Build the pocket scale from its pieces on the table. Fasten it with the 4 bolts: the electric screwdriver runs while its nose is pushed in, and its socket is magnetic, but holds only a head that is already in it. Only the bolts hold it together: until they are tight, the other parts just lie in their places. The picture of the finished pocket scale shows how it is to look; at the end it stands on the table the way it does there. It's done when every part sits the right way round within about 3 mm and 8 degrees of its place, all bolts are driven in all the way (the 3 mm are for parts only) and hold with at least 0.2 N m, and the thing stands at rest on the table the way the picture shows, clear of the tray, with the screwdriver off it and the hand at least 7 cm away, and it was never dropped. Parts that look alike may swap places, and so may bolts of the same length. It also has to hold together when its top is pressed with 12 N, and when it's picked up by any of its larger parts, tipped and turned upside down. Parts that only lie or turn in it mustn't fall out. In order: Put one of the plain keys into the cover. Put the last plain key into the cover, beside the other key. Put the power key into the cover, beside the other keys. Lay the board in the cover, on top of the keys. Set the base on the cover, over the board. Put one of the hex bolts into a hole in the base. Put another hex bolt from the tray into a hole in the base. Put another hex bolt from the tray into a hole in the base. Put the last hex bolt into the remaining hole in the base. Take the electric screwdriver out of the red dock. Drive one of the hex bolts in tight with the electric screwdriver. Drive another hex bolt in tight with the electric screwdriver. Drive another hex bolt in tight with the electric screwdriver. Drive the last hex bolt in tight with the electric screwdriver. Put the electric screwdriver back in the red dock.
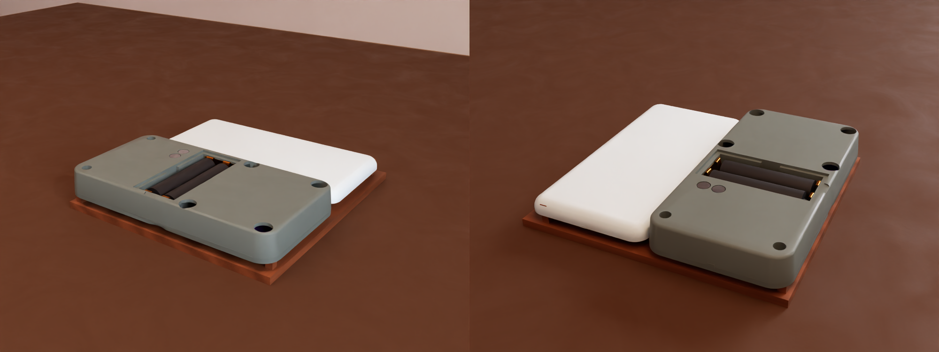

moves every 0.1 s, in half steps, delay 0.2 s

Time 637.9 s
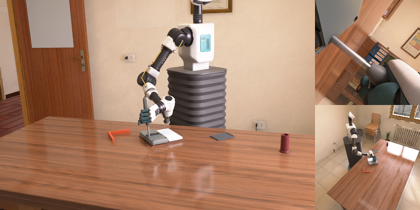C514 R463630675401513491511514402000t535564603i520538568m506536568r491533564l478531561e478595771

hold
hold
hold
R500502502i501507491
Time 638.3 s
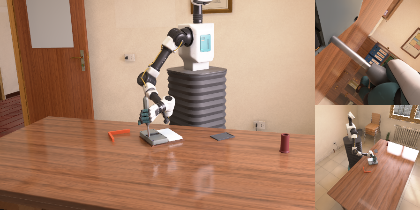C514 R463630675401513491511514402000t535564603i520538568m506536568r491533564l478531561e478595771

R499494504r498510488
R499488504
R497488504
R497490504
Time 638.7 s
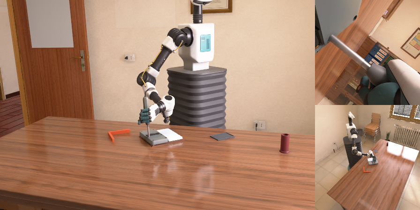C514 R463629675401513491510515402000t535564603i520538568m506536568r490533564l478531561e478594771

R500492502
Rr499510488
hold
hold
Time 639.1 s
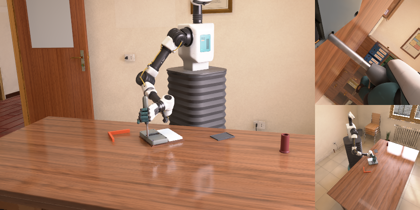C514 R462628676401511492510515402000t535564603i520538568m506536568r490533564l478531561e477593771

hold
hold
hold
hold
hold
Rl501509486
hold
hold
Rr499510488
hold
hold
Rl500508486
hold
Rm500509490
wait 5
Rr500510488
hold
R504502499
R504504499r499510488
R504506501
hold
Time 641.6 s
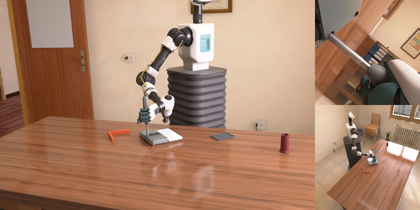C514 R463629676401511492510515402000t535564603i520538568m506536568r491533564l478531561e477594771

R500504500m499509491
R500504500
R500504500
R500504500
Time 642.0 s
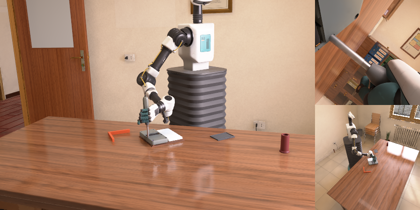C514 R463629675401512491510515402000t535564603i520538568m505536568r491533564l478531561e478594771

R498502500i500508491
hold
R498504502
Rr498510488
